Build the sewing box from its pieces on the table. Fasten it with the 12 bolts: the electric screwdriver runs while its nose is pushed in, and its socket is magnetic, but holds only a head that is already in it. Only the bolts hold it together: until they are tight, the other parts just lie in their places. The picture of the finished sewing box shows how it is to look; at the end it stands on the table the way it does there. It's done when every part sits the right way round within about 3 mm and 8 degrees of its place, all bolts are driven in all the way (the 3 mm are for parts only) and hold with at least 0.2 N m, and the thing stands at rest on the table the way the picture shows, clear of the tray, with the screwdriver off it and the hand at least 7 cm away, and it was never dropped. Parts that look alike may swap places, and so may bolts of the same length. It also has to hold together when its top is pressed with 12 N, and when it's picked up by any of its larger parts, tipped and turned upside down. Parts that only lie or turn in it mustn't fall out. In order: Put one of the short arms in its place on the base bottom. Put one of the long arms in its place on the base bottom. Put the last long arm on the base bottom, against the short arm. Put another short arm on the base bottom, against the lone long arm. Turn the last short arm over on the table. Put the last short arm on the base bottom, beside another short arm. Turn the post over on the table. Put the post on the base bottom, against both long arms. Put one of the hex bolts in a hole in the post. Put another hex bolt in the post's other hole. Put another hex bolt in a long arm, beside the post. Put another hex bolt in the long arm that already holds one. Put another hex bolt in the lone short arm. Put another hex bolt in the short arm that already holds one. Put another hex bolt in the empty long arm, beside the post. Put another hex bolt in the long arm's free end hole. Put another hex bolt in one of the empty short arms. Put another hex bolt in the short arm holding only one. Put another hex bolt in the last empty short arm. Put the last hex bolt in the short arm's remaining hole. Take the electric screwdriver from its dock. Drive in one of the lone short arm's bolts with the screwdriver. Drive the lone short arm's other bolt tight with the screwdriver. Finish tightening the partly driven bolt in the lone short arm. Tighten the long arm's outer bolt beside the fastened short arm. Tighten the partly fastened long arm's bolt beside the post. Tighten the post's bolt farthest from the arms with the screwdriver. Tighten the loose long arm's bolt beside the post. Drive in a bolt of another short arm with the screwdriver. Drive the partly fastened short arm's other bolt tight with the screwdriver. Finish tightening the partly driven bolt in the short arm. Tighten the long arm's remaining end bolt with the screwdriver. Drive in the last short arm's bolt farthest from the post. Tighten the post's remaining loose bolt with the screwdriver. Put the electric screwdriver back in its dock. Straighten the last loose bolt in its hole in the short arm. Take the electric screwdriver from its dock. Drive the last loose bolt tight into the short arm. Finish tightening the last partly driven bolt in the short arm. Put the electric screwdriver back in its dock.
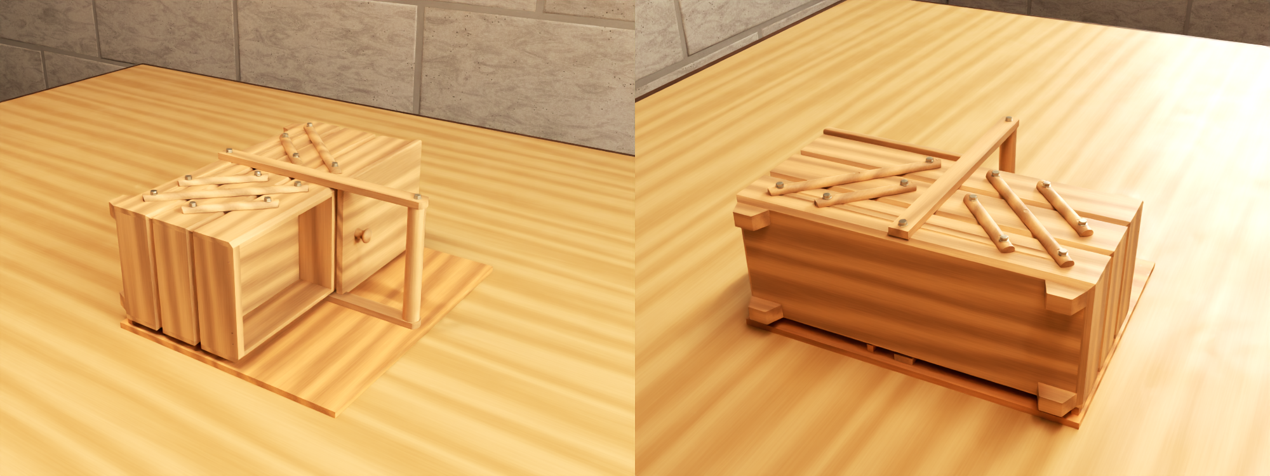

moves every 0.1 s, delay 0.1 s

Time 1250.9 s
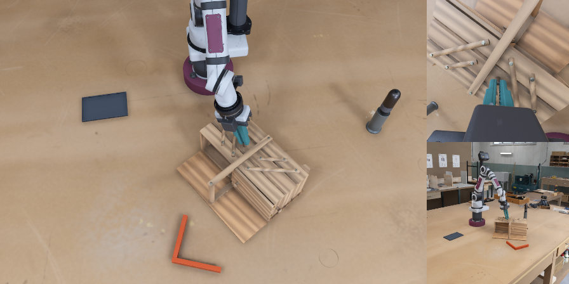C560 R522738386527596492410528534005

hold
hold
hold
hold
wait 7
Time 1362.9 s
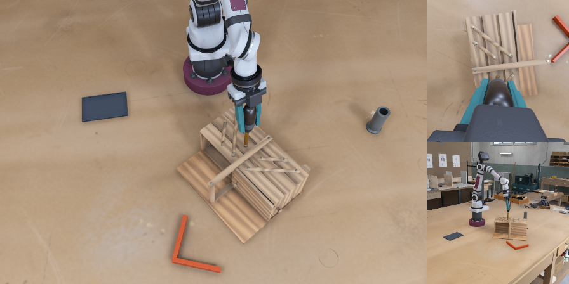C560 R524715384510598482412500453033

hold
hold
hold
hold
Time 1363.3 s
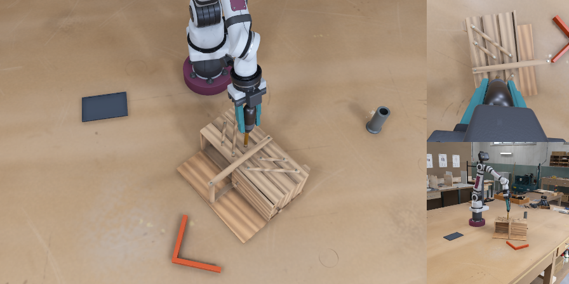C560 R524715384510598482412500453033

hold
hold
hold
hold
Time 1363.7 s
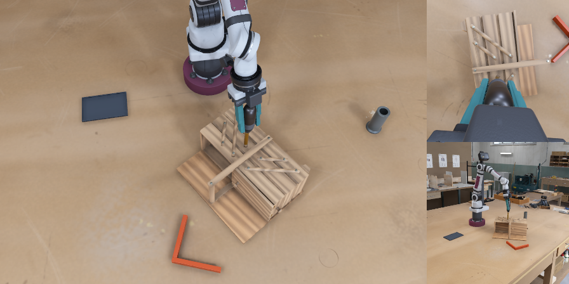C560 R524715384510598482412500453033

hold
hold
hold
hold
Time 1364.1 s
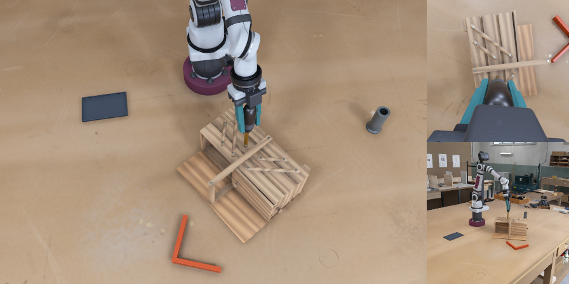C560 R524715384510598482412500453033

hold
hold
hold
hold
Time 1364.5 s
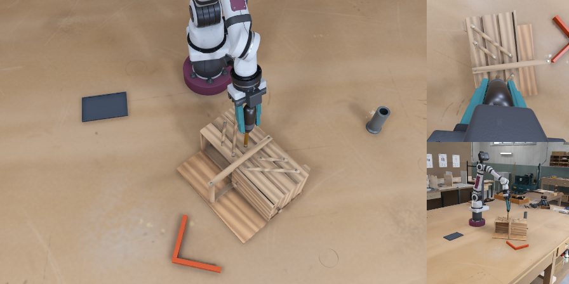C560 R524715384510598482412500453033

hold
hold
hold
hold
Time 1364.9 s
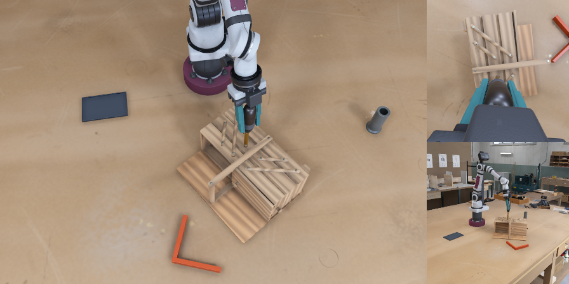C560 R524715384510598482412500453033

hold
hold
hold
hold
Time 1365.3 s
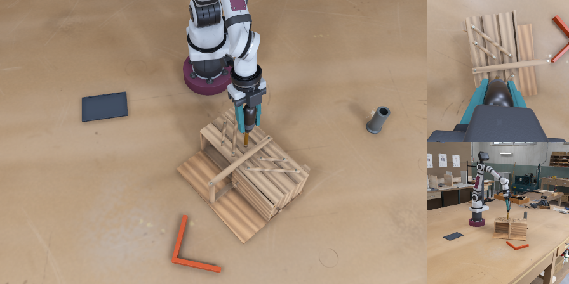C560 R524715384510598482412500453033

hold
hold
hold
hold
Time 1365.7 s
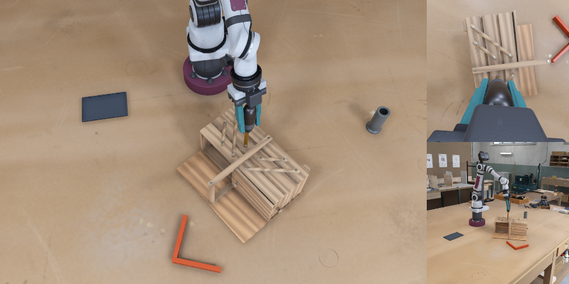C560 R524715384510598482412500453033

hold
hold
hold
hold
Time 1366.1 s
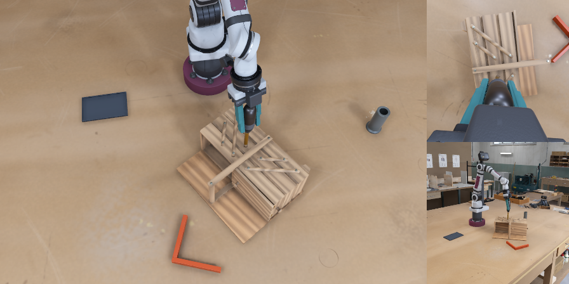C560 R524715384510598482412500453033

hold
hold
hold
hold
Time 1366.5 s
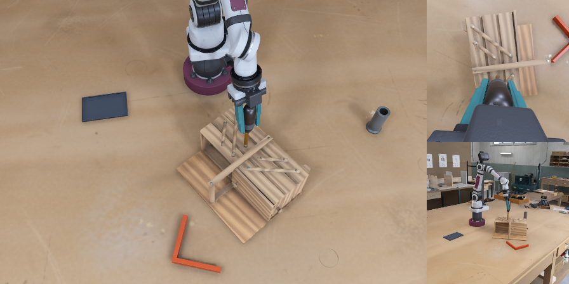C560 R524715384510598482412500453033

hold
hold
hold
hold
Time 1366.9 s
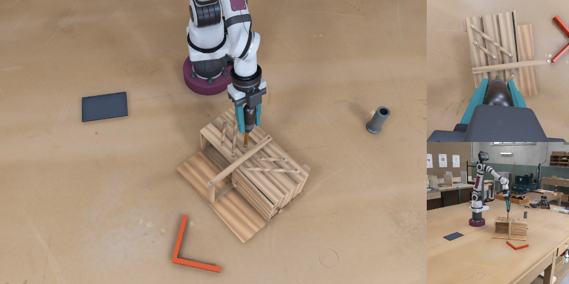C560 R524715384510598482412500453033

hold
hold
hold
hold
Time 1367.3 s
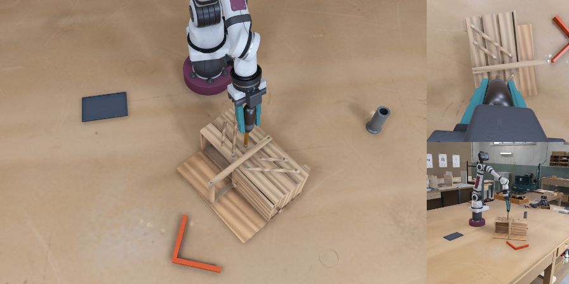C560 R524715384510598482412500453033

hold
hold
R500501501
R499487501
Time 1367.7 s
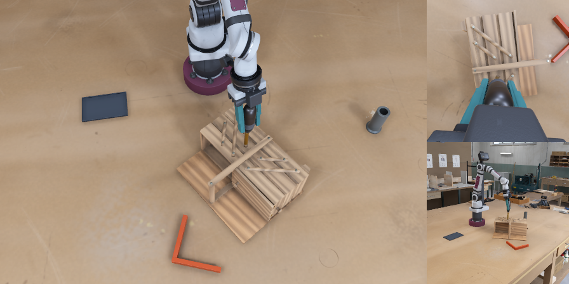C560 R524715384510598482412500453033

R500476504
R501482512
R502494522
R503500530
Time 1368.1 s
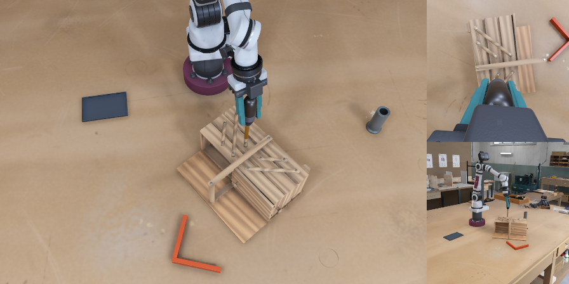C560 R524709388510598481412500453033

R504502532
R503506524
R502508513
R501505506
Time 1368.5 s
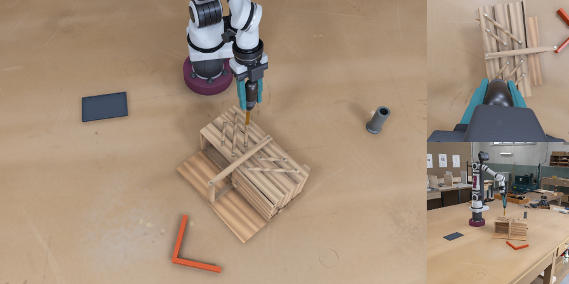C560 R525710398510598481412499453033

hold
R500499500
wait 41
R500500500
R500503500
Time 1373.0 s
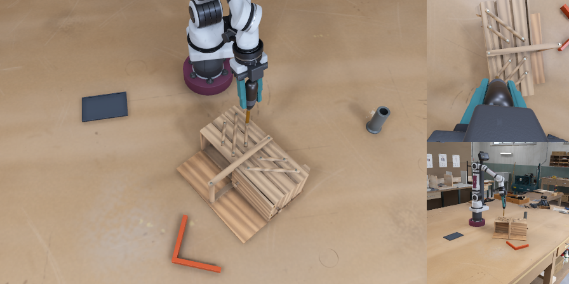C560 R525711400510598482412500453033

R500505500
R500505500
R500505500
R500505500
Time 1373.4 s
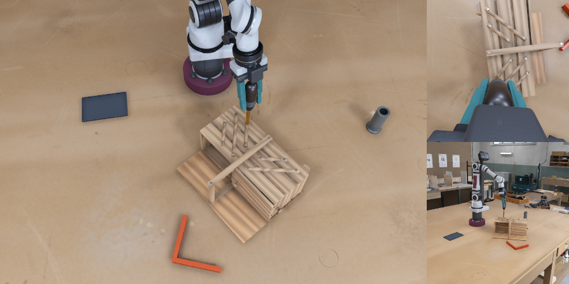C560 R526713400510598482412500453033

R500505500
hold
R499504500
hold
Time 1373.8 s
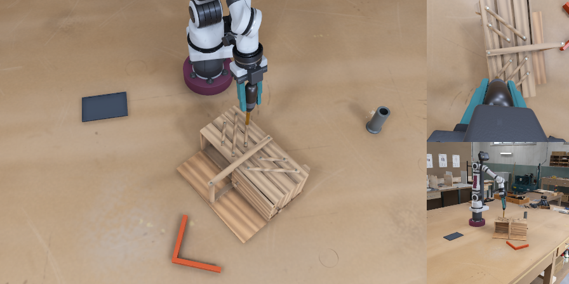C560 R526714400510598482412500453033

R500504500
R500504500
hold
R500504500
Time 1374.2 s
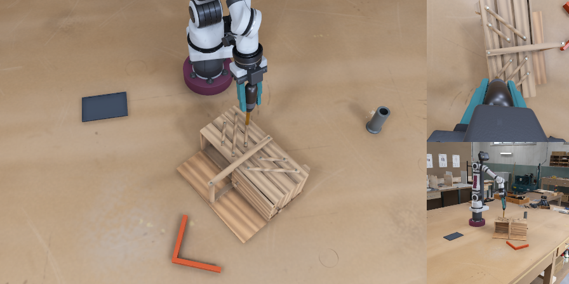C560 R525715400510598482412500453033

R500505500
hold
hold
hold
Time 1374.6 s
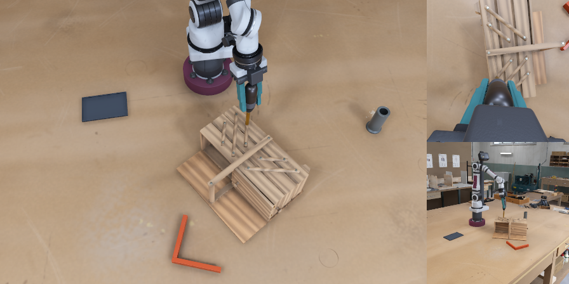C560 R525715400510598482412500453033

hold
hold
hold
hold
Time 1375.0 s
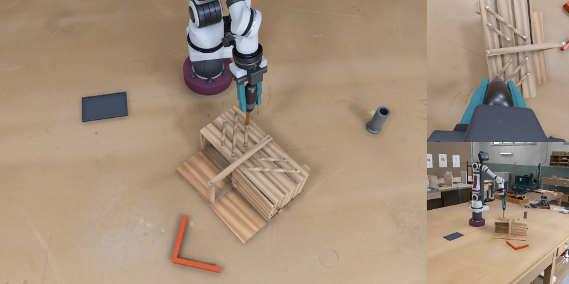C560 R525715400510598482412500453033

hold
R499505500
hold
hold
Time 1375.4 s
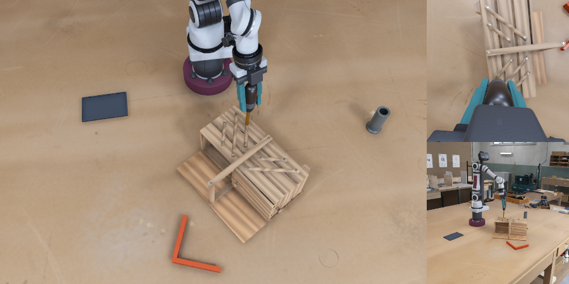C560 R525715400510598482412500453033

R500504500
hold
hold
hold
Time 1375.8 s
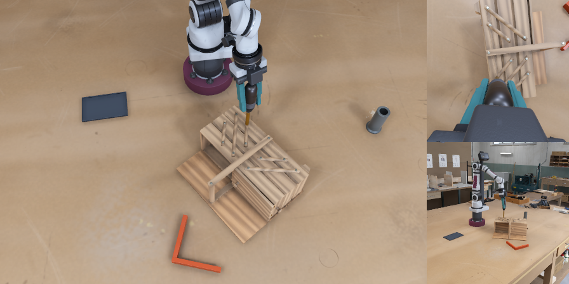C560 R525715400510598482412500453033

hold
hold
hold
hold
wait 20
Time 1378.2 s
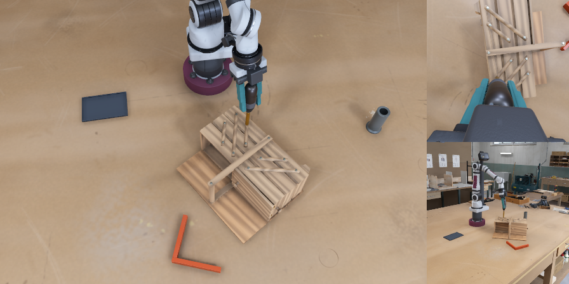C560 R525715400510598482412500453033

hold
hold
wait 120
R500497500
R500482501
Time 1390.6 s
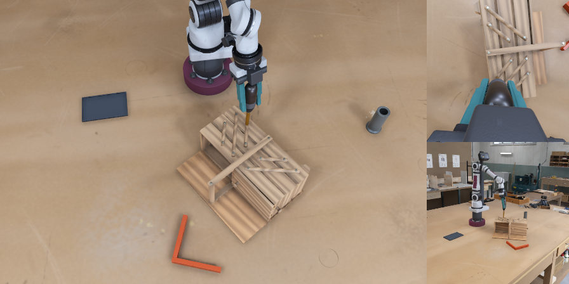C560 R525715400510598482412500453033

R505478501
R517486501
R531497501
R543502501
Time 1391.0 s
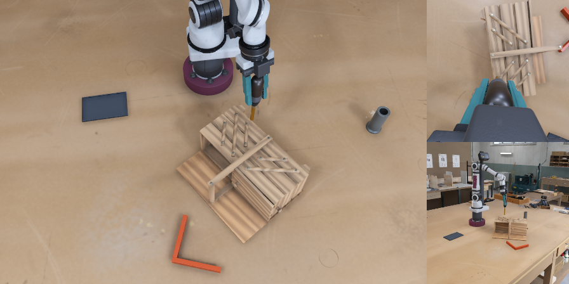C560 R530709400509598482411499454033

R550503502
R554502504
R555502505500500497500
R554502505
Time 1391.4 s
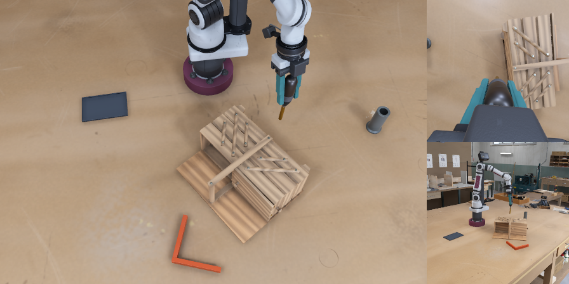C560 R555710402508598481411499454033

R553502506
R552501507
R552501507
R552502508
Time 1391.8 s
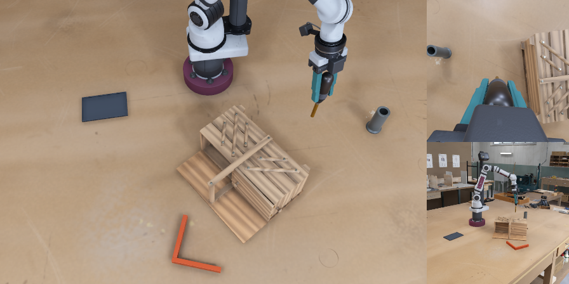C560 R574711404509598482411499454033

R553502509
R553501509
R553501510
R552501510499499498500
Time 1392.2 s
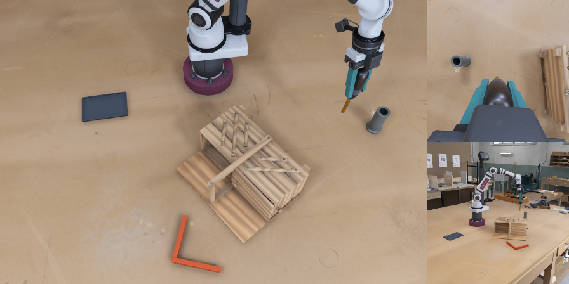C560 R600712409508598482411499454033

R551502511
R551502511
R547504511
R539508509
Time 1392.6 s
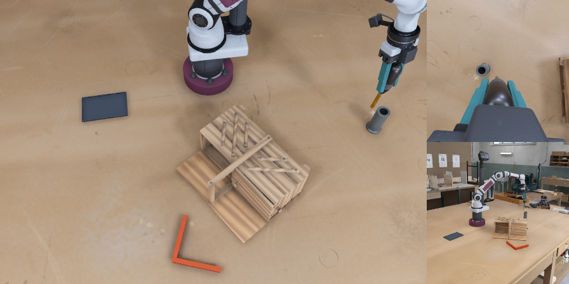C560 R619713413509598481412499453033

R528513507
R515517504
R506515501
R501507500
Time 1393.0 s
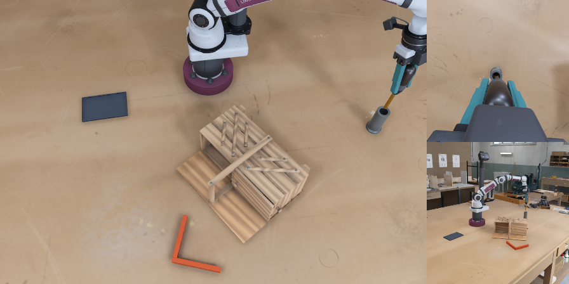C560 R629720416510598481412500453033

R500501500
hold
hold
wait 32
R500501500
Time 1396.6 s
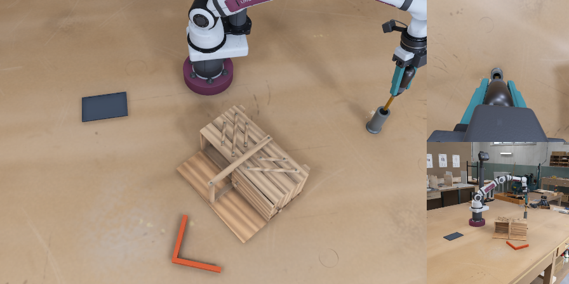C560 R629721416510598481412500453033

R500506500
R500512500
R500517499
R500520499501501500500
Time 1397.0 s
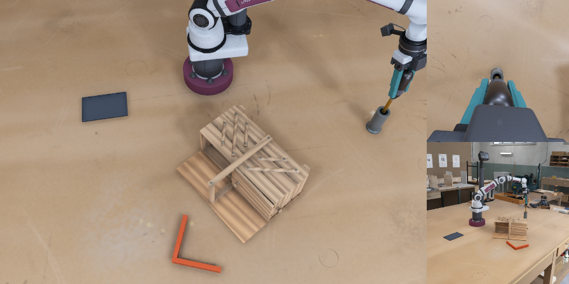C560 R629726416510598481412500453033

R500523500
R500525500
R500525500
R500521500
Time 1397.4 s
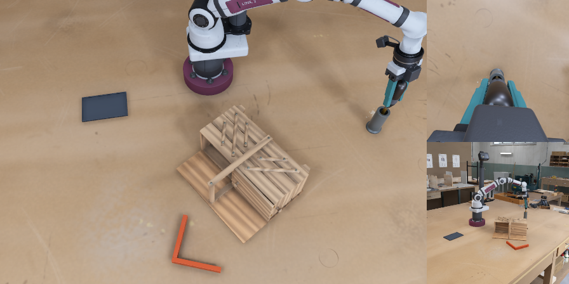C560 R629736416510598482411500454033

R500516501
R500511501
R500510500
R500508500
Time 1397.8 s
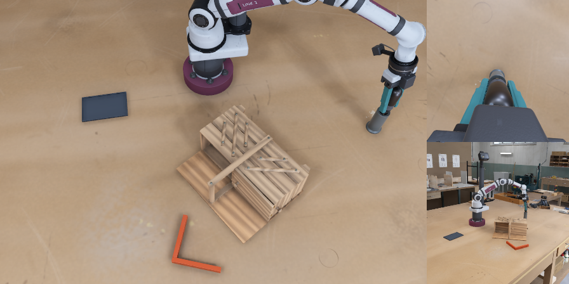C560 R629743416510598482411500454033

R500504500
hold
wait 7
R500500500500500500527
hold
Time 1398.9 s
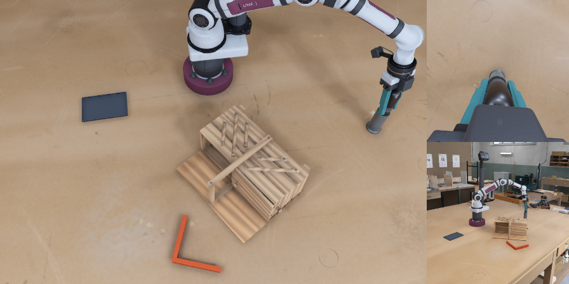C560 R629745416510598482411500454033

R500500500
hold
hold
hold
R500498500
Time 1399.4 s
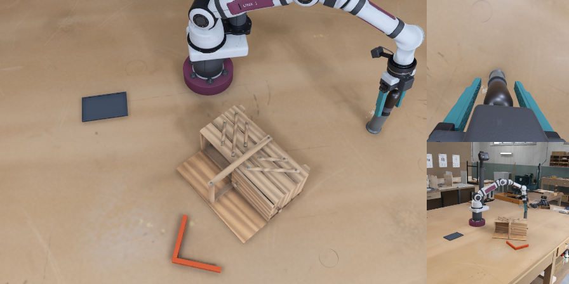C560 R629745416510598482411500454060

R499490502
R498482504
R497476505
R497473505
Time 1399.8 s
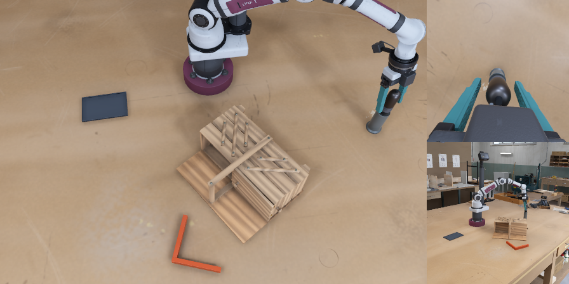C560 R628738417510598482411501454060

R497473505
R497476505
R498483503
R499490502
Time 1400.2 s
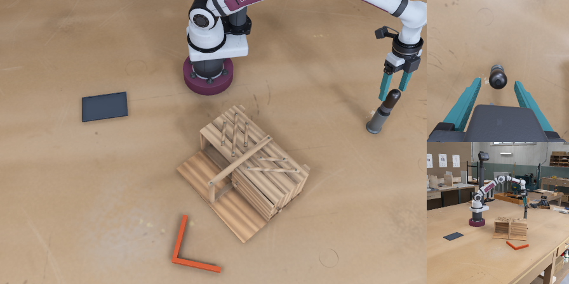C560 R627727419510598482411501454060

R499496501
hold
hold
hold
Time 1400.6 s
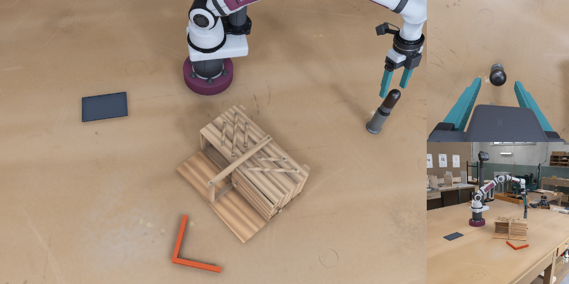C560 R627726419510598482411500454060

hold
hold
hold
hold
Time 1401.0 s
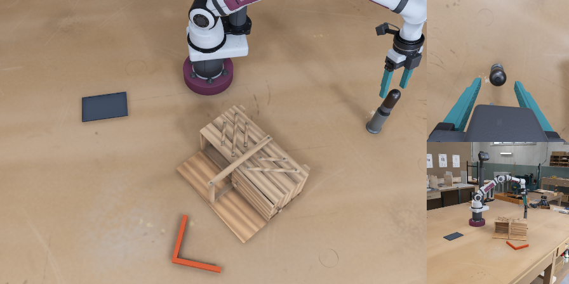C560 R627726419510598482411500454060

hold
hold
hold
hold
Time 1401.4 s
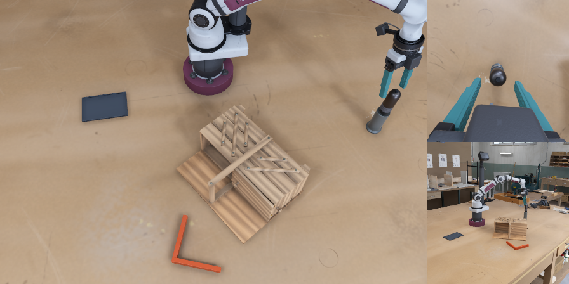C560 R627726419510598482411500454060

done
